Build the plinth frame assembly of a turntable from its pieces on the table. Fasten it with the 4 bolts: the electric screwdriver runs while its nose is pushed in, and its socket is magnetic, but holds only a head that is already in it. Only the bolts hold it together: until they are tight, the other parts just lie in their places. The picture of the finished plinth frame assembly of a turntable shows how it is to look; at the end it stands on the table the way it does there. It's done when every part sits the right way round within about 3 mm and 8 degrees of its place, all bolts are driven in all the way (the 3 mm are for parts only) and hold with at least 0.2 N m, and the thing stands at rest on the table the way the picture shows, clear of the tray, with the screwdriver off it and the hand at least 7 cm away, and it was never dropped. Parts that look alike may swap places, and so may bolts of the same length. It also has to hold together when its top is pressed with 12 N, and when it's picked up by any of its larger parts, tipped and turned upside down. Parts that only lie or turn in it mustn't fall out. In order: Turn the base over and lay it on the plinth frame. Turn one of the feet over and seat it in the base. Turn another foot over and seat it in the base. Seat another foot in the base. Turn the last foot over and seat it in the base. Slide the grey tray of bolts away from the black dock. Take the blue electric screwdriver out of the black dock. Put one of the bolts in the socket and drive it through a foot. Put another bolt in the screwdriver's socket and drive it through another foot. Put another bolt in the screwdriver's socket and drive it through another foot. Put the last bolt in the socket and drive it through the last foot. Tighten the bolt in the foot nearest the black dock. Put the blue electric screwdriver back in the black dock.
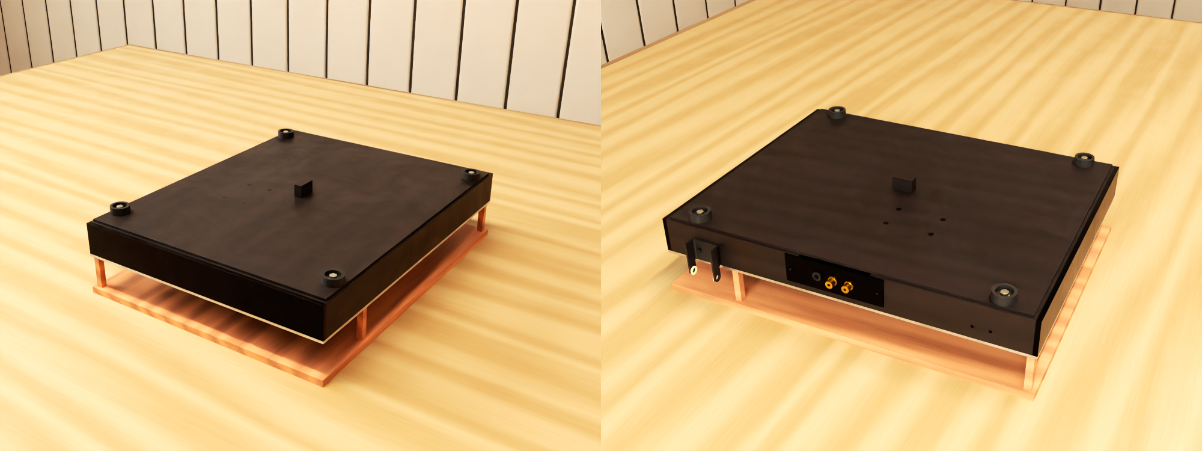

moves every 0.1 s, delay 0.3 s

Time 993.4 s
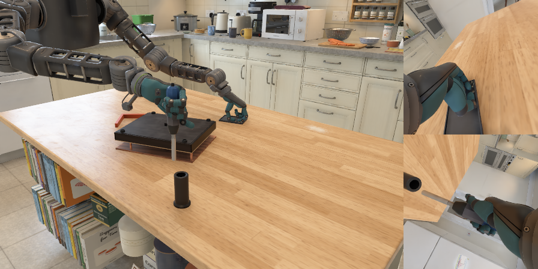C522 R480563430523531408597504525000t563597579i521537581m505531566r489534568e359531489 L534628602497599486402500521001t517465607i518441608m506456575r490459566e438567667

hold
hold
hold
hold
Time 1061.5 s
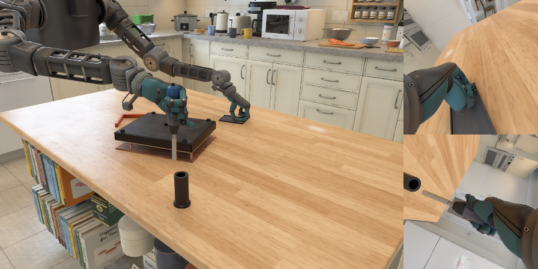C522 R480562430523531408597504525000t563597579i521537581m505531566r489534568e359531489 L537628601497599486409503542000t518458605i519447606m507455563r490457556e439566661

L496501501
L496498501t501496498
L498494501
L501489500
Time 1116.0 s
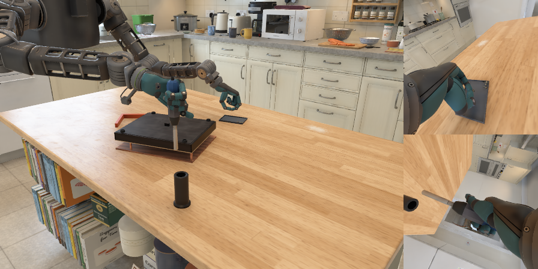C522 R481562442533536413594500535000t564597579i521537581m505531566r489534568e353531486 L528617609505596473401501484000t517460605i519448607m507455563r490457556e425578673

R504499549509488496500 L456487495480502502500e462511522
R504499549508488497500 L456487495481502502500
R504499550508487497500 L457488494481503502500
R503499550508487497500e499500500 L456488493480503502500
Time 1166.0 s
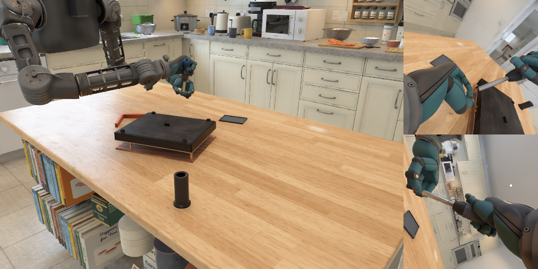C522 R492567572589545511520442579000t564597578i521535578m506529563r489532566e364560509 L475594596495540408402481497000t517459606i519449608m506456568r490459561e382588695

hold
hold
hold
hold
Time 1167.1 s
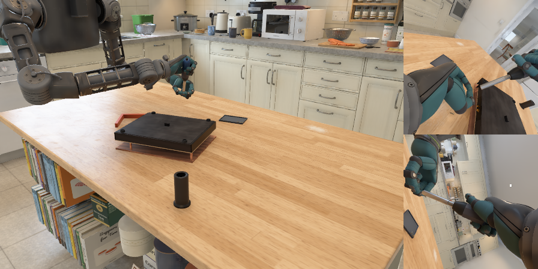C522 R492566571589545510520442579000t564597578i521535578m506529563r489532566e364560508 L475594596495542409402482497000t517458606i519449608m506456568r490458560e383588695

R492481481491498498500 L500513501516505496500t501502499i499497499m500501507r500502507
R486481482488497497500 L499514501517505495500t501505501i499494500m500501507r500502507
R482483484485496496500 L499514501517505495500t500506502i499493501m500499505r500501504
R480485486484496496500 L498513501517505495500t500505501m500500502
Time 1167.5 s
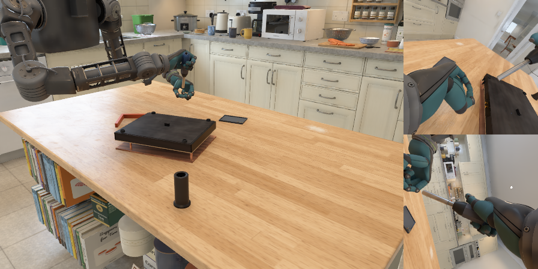C522 R491560565589544510518446582000t564597578i521535578m506529563r489532565e364556504 L475599597493558419401487500000t517458605i520449607m506457567r490459560e386587696

R480487487483496496500 L498513500517506496500t500503500i499497500m500499501
R480489487482495496500 L499513500517505496500
R480490488482495497500 L499513499517505495500t500501500
R480491489483496497500 L499512500517505495500t500501500
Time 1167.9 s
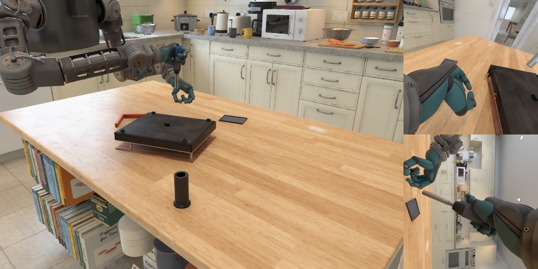C522 R484553559591540505511464593000t564597578i521535578m506529563r489532565e359548496 L474605598492576435400494505000t517464606i519442608m506457574r490460566e391587696

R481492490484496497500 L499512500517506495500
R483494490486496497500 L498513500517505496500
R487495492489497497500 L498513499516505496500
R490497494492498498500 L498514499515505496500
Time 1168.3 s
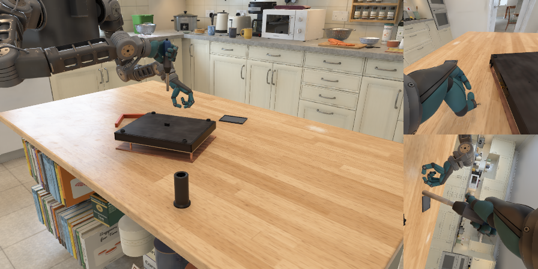C522 R475549554593535501504488599000t564597578i521535578m506529563r489532565e352541490 L473611599494589456401498511001t517465606i518441608m506456574r490460566e396586694

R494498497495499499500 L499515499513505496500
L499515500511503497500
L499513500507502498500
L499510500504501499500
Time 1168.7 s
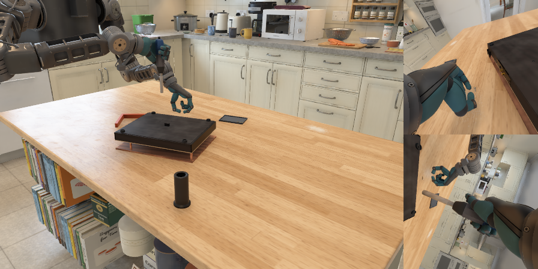C522 R471547551595532500500502600000t564597578i521535578m506529563r489532565e347537487 L473617599497597477402501518001t517465606i518441608m506456574r490460566e400586691

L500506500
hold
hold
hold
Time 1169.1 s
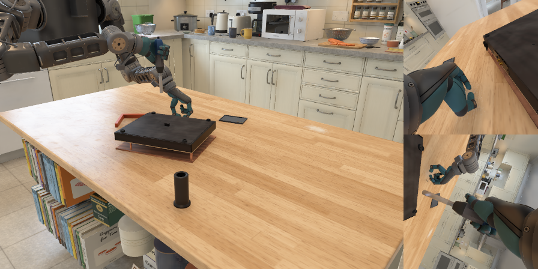C522 R470547551595531499500503600000t564597578i521535578m506529563r489532565e347537487 L472622600499599486402502521001t517465606i518441608m506456574r490460566e402586690

hold
L500500500
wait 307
L501499500500501500500
L502497500500503500500
L505495500500505500500e510496506
L508493500500509500500
L510492501500513500500
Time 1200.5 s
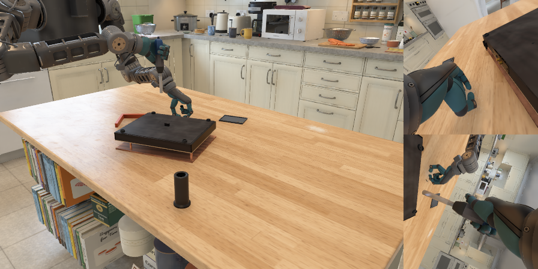C522 R470547551595531499500503600000t564597578i521535578m506529563r489532565e347537487 L472622600498599486402502521001t517465606i518441608m506456574r490460566e402586690

L512492501500516500500
L514494501500518500500
L515497501500520500500
L515499502500520500500
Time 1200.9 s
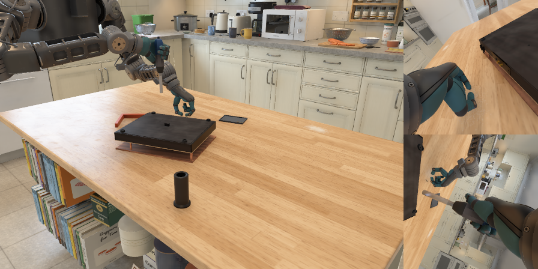C522 R470547551595531499500503600000t564597578i521535578m506529563r489532565e347537487 L475620600497599486406502533002t517465606i518441608m506456574r490460566e407584693

L514500502500520500500
L514500502499519500500
L515501501499519500500
L515503501500519501500
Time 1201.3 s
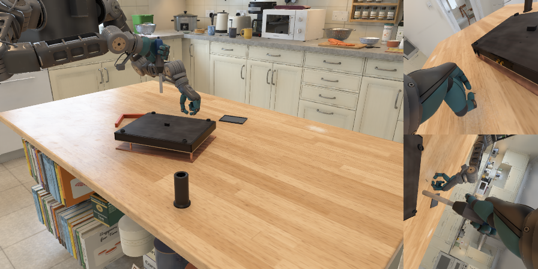C522 R470547551595531499500503600000t564597578i521535578m506529563r489532565e347537487 L481618601493599489420501560002t517465606i518441608m506456574r490460566e416579698

L513505501500517500500
L511507501499515500500
L507508501499511500500
L505506501500507500500
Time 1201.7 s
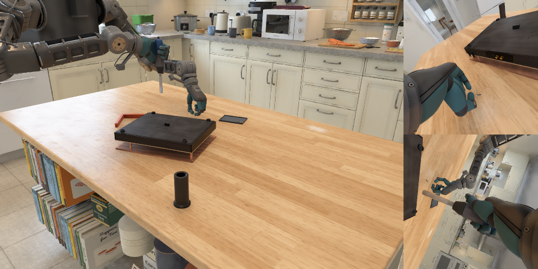C522 R470547551595531499500503600000t564597578i521535578m506529563r489532565e347537487 L487619601490599491439501579002t517465606i518441608m506456574r490460566e425573699

L502503500
L501502499
hold
L500500500
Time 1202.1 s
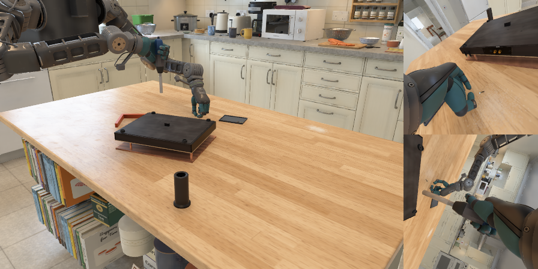C522 R470547551595531499500503600000t564597578i521535578m506529563r489532565e347537487 L490622602489599492450502587002t517465606i518441608m506456574r490460566e429571698

hold
hold
hold
hold
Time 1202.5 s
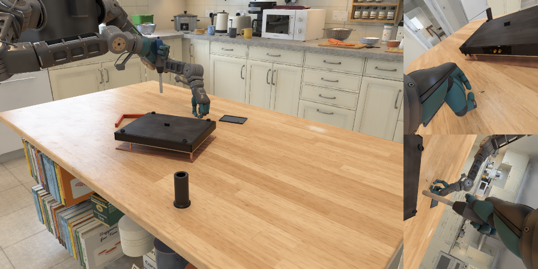C522 R470547551595531499500503600000t564597578i521535578m506529563r489532565e347537487 L490622602489599492450502587002t517465606i518441608m506456574r490460566e429571698

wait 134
L500499499501501499500
L500499499501502498500
L500499498502504496500
L500500499503505495500
L501500499503506494500
L501501499503505494500
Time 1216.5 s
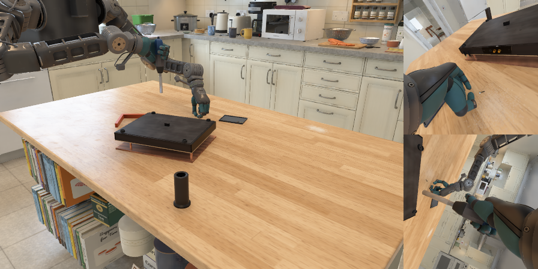C522 R470547551595531499500503600000t564597578i521535578m506529563r489532565e347537487 L490622602490599493451502587002t517465606i518441608m506456574r490460566e429571698

L501502498503504495500
L500502498
L500501499500501499500
L500500500
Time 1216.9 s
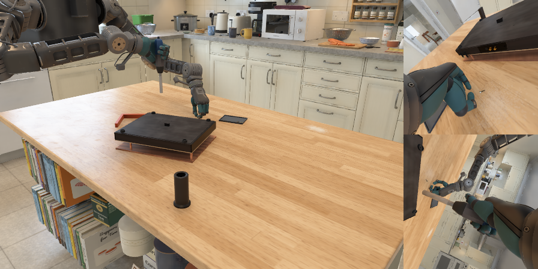C522 R470547551595531499500503600000t564597578i521535578m506529563r489532565e347537487 L490622601498600497458502591002t517465606i518441608m506456574r490460566e430570698

hold
hold
hold
hold
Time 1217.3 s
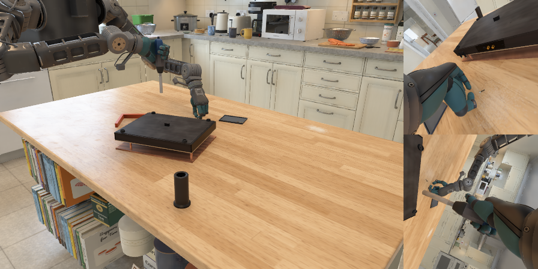C522 R470547551595531499500503600000t564597578i521535578m506529563r489532565e347537487 L490623601500600498460501592002t517465606i518441608m506456574r490460566e430570698

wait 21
L499501499
hold
L497502498
L496502498
L495502498501500499500
L495502499
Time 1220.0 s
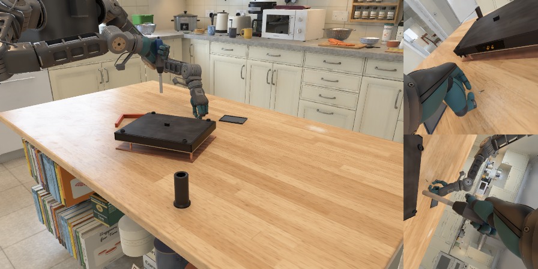C522 R470547551595531499500503600000t564597578i521535578m506529563r489532565e347537487 L490623601500600498460501592002t517465606i518441608m506456574r490460566e430570697

L496503498
L497504498
L496504497
L495503498
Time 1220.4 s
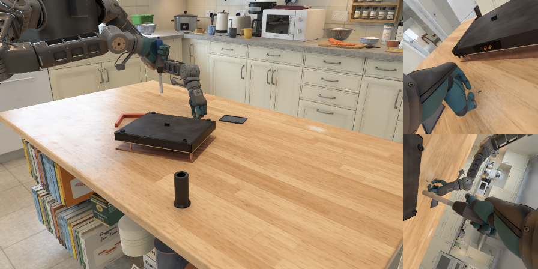C522 R470547551595531499500503600000t564597578i521535578m506529563r489532565e347537487 L488624600501600499460501592002t517465606i518441608m506456574r490460566e429571697

L495503498
L497503499
L497503499
L498503499
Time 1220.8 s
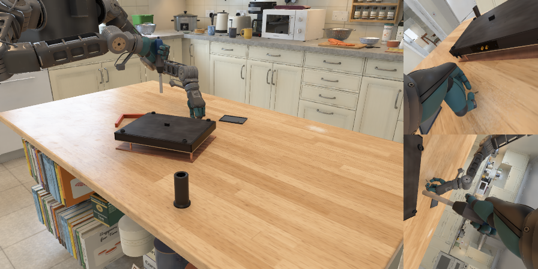C522 R470547551595531499500503600000t564597578i521535578m506529563r489532565e347537487 L487625599501600499460501592002t517465606i518441608m506456574r490460566e428572697

L499504499
L501504500
L501503500
L501502500
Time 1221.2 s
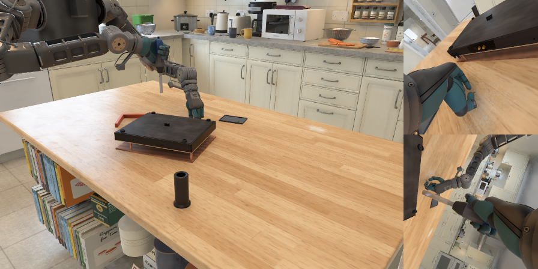C522 R470547551595531499500503600000t564597578i521535578m506529563r489532565e347537487 L485626599501600499460501592002t517465606i518441608m506456574r490460566e428572697

L500503500
L500504500
L500504500
L500503500
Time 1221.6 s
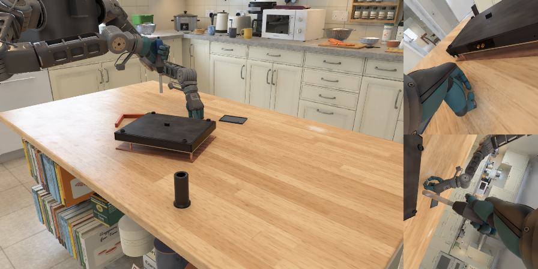C522 R470547551595531499500503600000t564597578i521535578m506529563r489532565e347537487 L485628599501600499460501592002t517465606i518441608m506456574r490460566e428572697

L500500500
Li500499501
hold
hold
hold
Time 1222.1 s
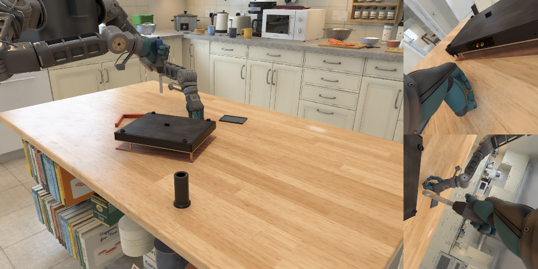C522 R470547551595531499500503600000t564597578i521535578m506529563r489532565e347537487 L485629599501600499460501592001t517465606i518441607m506456574r490460566e427573697

hold
Li499499501
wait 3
L500502500
L500503500
L500504500t500498499i500502499r500500499
L500505500t501495498i501504498m500500497r500500497
Lt501494498i501505498
Lm500500497r500500497
L499504501t500499500i500501501m500500497r500500497
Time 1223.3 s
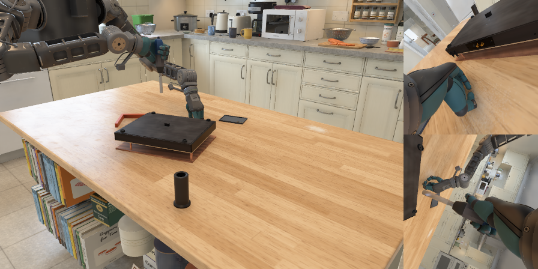C522 R470547551595531499500503600000t564597578i521535578m506529563r489532565e347537487 L485629599501600499460502592001t517465606i518441607m506456574r490460566e427573696

L499505501m500500497
Lm500500497r500499497
Lt499501501m500500497
L498506502i499498502m500500499r500498499
